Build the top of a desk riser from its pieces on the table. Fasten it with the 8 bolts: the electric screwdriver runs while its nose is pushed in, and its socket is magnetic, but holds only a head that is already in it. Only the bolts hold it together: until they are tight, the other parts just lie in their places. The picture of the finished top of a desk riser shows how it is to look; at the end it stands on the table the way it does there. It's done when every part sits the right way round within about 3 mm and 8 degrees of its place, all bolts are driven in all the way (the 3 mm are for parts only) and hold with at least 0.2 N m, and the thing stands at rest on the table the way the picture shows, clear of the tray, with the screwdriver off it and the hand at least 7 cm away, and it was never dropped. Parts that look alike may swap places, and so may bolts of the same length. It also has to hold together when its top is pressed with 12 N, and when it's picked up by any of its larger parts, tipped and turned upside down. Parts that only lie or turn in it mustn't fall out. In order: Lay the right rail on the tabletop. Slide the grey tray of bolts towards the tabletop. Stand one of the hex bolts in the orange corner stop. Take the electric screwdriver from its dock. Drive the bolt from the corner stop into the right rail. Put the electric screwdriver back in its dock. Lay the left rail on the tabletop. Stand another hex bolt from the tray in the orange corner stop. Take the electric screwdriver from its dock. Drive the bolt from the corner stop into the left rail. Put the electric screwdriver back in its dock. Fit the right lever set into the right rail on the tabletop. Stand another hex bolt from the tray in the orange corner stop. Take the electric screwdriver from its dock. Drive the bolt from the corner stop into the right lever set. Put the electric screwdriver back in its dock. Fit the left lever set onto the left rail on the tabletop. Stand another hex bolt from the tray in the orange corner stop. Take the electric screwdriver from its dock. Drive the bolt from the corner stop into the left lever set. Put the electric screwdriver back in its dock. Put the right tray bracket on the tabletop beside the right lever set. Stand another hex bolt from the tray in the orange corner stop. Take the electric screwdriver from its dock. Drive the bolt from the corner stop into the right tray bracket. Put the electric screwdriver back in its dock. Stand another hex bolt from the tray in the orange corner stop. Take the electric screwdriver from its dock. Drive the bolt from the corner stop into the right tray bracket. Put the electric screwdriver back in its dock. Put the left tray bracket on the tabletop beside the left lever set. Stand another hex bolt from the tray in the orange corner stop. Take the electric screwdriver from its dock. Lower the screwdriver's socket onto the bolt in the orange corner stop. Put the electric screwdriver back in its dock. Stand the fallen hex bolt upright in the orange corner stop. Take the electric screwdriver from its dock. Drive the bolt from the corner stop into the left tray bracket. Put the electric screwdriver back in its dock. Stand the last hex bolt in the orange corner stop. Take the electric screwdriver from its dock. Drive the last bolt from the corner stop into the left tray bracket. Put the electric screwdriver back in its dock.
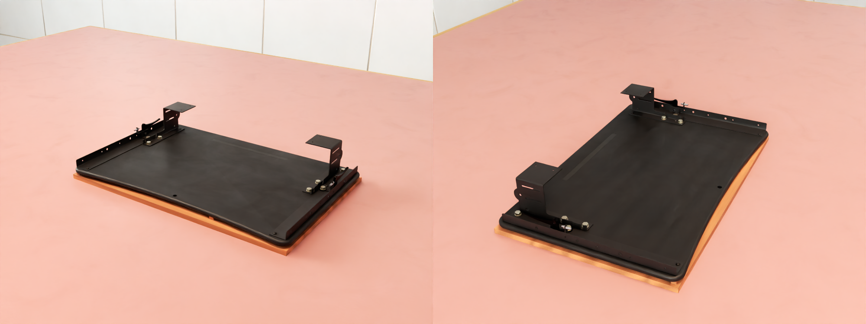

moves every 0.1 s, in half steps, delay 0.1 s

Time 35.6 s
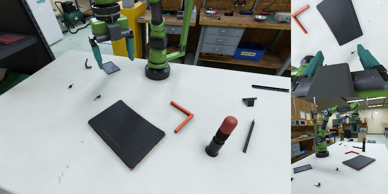C543 R473558354500600500411500454094e505509424

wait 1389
R500492500
R503472499500498500500
R518458494501492503495
R549462485501478505500
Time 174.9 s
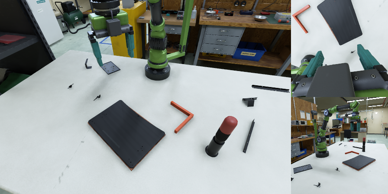C543 R473554354499600500412500452094e505509424

R575472477500466507489
R590480475500462507500
R596490474502460508493
R597500475501458510500
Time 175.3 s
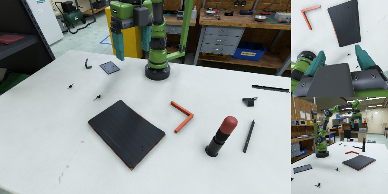C543 R490548349494600500427496432077e509509423

R596508477501458510492
R593516477502460508500
R590524475502460508494
R590530475502460508500
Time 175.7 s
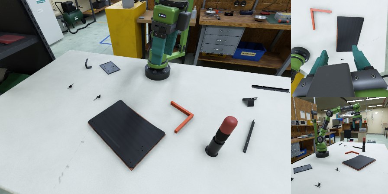C543 R511551343487599498452492412062e515509421

R589534477499462509494
R590538480499462509500
R589542481500462507494
R587548480502464508500
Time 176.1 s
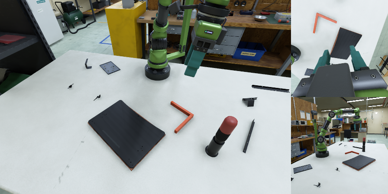C543 R531559339481598494481490402050e520511417

R587550480499464509495
R585550479499464509500
R583552478500466507494
R583554478500466507500
